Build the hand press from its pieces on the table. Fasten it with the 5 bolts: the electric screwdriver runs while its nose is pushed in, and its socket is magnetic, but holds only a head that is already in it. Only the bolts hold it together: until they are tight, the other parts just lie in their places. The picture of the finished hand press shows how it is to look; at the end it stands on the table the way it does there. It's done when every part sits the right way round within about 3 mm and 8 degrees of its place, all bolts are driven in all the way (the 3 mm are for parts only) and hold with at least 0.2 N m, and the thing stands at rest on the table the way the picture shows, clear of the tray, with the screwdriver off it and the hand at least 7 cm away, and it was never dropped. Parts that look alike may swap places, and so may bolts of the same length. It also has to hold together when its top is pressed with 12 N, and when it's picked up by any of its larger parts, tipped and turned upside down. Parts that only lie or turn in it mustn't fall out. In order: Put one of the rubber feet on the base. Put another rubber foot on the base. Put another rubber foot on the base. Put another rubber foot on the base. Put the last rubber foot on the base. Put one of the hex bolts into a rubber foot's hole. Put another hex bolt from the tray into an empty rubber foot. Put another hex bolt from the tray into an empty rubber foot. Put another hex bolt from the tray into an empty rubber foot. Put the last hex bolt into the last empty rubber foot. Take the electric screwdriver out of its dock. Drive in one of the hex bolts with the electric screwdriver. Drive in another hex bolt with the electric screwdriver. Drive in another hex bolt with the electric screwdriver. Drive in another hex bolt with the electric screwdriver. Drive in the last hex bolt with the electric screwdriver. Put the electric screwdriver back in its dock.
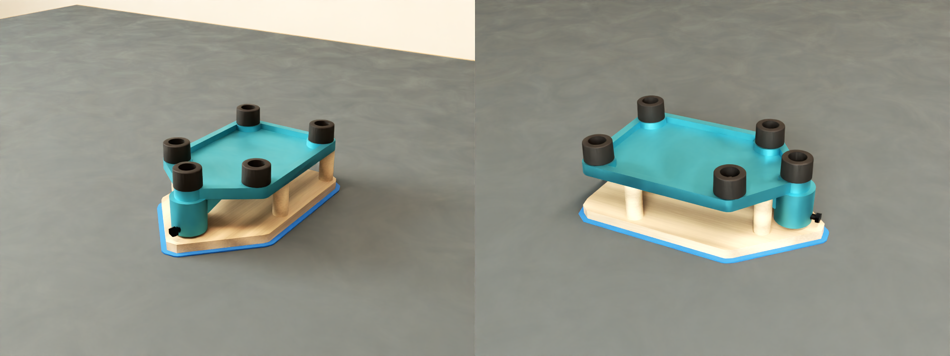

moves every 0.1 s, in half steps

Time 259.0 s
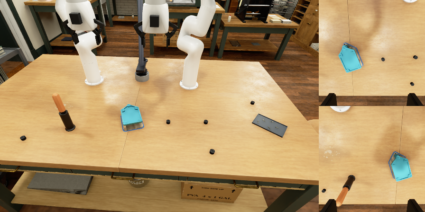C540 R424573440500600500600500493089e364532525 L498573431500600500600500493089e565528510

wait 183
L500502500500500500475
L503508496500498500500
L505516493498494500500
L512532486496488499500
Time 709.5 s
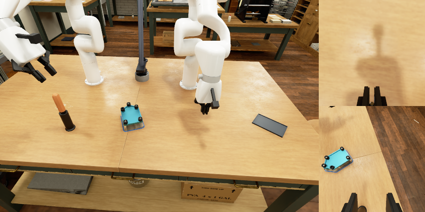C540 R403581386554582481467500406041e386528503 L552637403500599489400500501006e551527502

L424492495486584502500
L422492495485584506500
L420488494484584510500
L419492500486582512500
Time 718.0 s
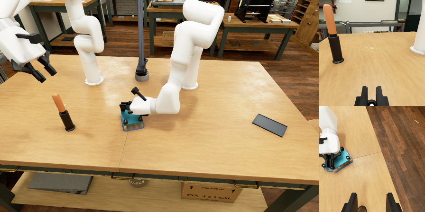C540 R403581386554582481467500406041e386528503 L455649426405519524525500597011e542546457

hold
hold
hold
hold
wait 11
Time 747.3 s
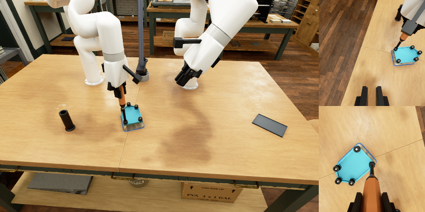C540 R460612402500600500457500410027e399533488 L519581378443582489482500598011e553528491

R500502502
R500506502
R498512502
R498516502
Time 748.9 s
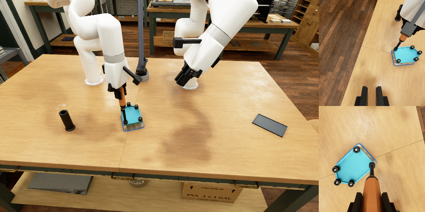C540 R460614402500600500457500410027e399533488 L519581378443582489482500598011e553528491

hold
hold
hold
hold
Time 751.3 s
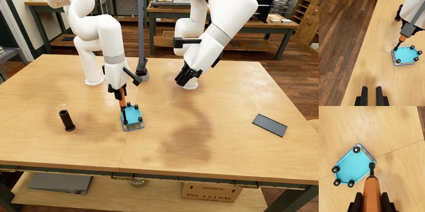C540 R460614402500600500457500410027e399534488 L519581378443582489482500598011e553528491

hold
hold
hold
hold
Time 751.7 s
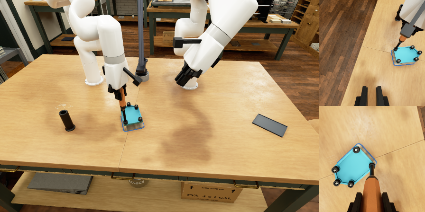C540 R460615402500600500457500410027e399534488 L519581378443582489482500598011e553528491

hold
hold
hold
hold
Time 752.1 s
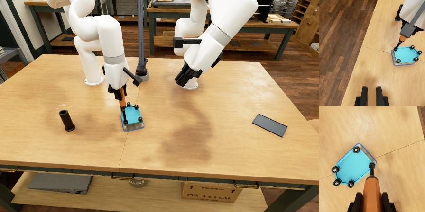C540 R460615402500600500457500410027e399534488 L519581378443582489482500598011e553528491

R498514502
hold
R498516502
hold
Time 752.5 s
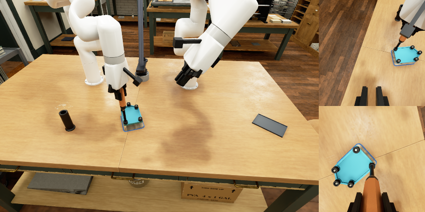C540 R460615402500600500457500410027e399534488 L519581378443582489482500598011e553528491

hold
hold
hold
hold
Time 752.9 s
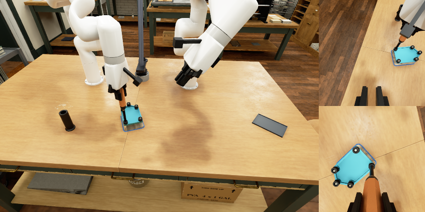C540 R460615402500600500457500410027e399534488 L519581378443582489482500598011e553528491

hold
hold
hold
R497514504
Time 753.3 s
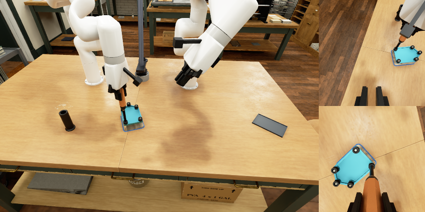C540 R460615402500600500457500410027e399534488 L519581378443582489482500598011e553528491

R497512504
R497508504
R499498504
R501488504
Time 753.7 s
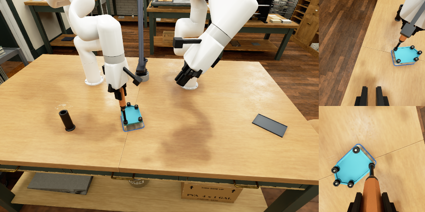C540 R460614402500600500457500410027e399533488 L519581378443582489482500598011e553528491

R513478508
R526466514
R543464521
R551478524
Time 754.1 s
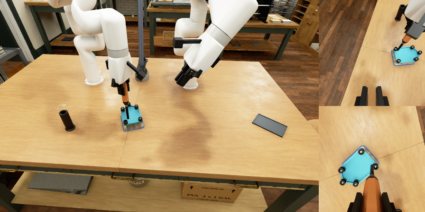C540 R464610404500600500457500410027e400533489 L519581378443582489482500598011e553528491

R545488521
R544494519
R528502514
R517504509
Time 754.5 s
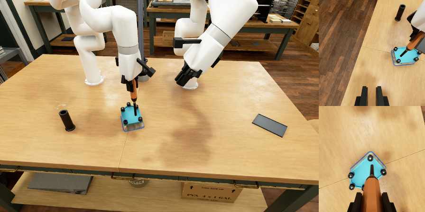C540 R473608409499600501457500410027e402534487 L519581378443582489482500598011e553528491

R508500503
hold
hold
hold
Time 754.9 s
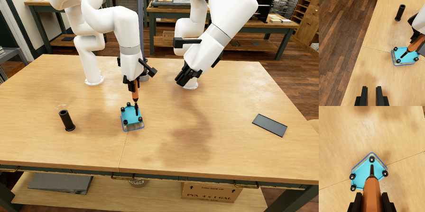C540 R474609409500600501457500410027e402534487 L520581378443582489482500598011e553528491

hold
hold
hold
hold
hold
hold
hold
hold
hold
hold
R500498500
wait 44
R502498500
R504500499
R508502497
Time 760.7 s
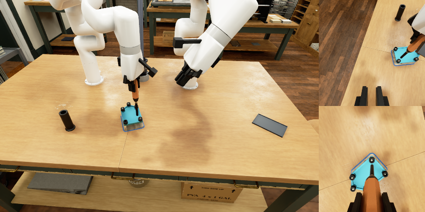C540 R475609409500600500457500410027e402535487 L519581378443582489482500598011e553528491

R509504495
R511502496
R511502496
R510504497
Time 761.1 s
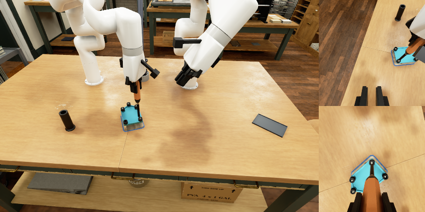C540 R476609408500600500457500410027e403536485 L519581378443582489482500598011e553528491

R508506497
R507508497
R504504499
R500504500
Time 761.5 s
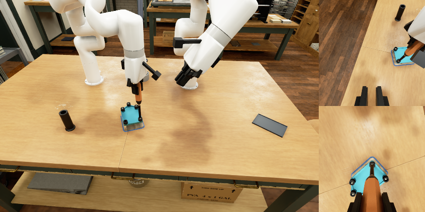C540 R478611408500600501457500410027e404536484 L519581378443582489482500598011e553528491

R500502500
R500502500
R500502500
R500502500
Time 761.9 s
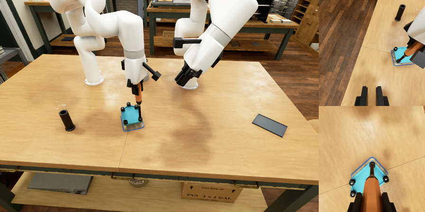C540 R478612408500600500457500410027e404536484 L519581378443582489482500598011e553528491

R500502500
R500504500
hold
R500498500
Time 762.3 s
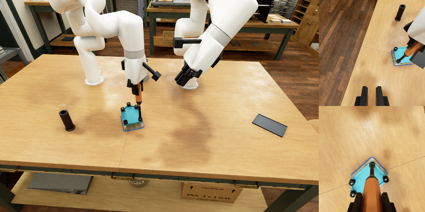C540 R478612408500600500457500410027e404536484 L519581378443582489482500598011e553528491

hold
hold
hold
hold
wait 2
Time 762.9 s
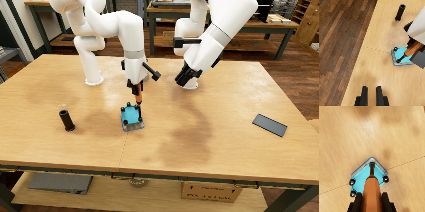C540 R478612408500600501457500410027e404536484 L519581378443582489482500598011e553528491

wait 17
R498500500
R498506500
R498510500
R500514502
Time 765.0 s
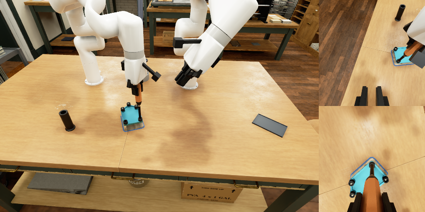C540 R478612408500600500457500410027e404536484 L519581378443582489482500598011e553528491

R500510502
R500514502
hold
R498512502
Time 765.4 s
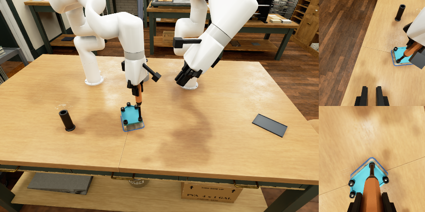C540 R478613408500600500457500410027e404537484 L519581378443582489482500598011e553528491

R498514502
hold
hold
hold
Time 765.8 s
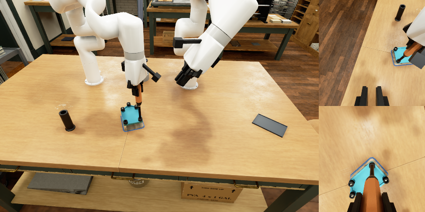C540 R478613408500600500457500410027e404537484 L519581378443582489482500598011e553528491

R498514502
hold
hold
R498514502
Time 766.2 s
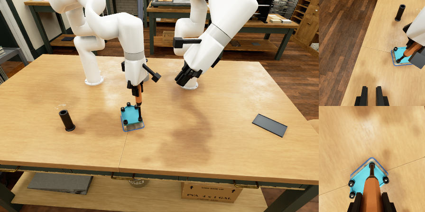C540 R478614408500600500457500410027e404537484 L519581378443582489482500598011e553528491

hold
hold
hold
hold
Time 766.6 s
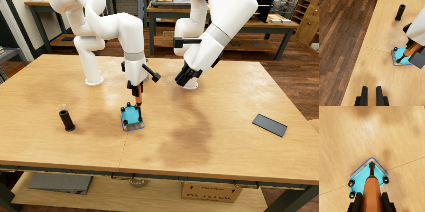C540 R478614408500600500457500410027e404537484 L519581378443582489482500598011e553528491

hold
hold
R500514502
hold
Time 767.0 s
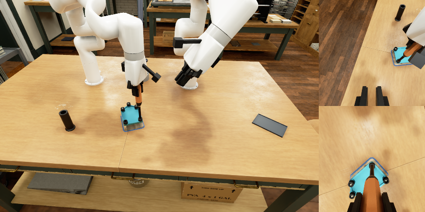C540 R478614408500600500457500410027e404537484 L519581378443582489482500598011e553528491

hold
R498514502
hold
R498516502
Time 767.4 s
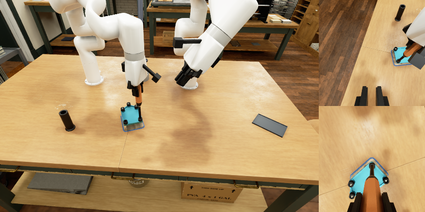C540 R478614408500600500457500410027e404537484 L519581378443582489482500598011e553528491

hold
hold
hold
hold
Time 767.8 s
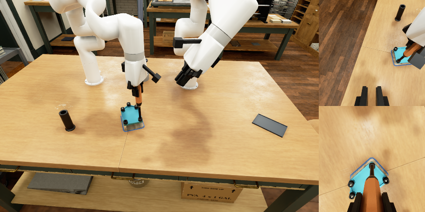C540 R478614408500600500457500410027e404537484 L519581378443582489482500598011e553528491

hold
hold
R498516502
hold
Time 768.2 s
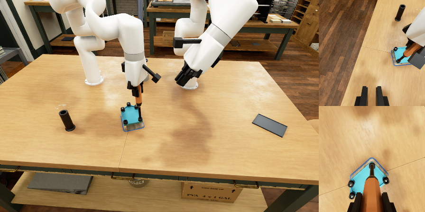C540 R478614408500600500457500410027e404537484 L519581378443582489482500598011e553528491

hold
hold
hold
hold
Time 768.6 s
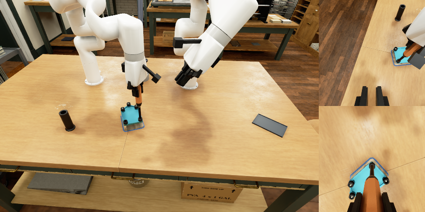C540 R478614408500600500457500410027e404537484 L519581378443582489482500598011e553528491

hold
R500516502
hold
hold
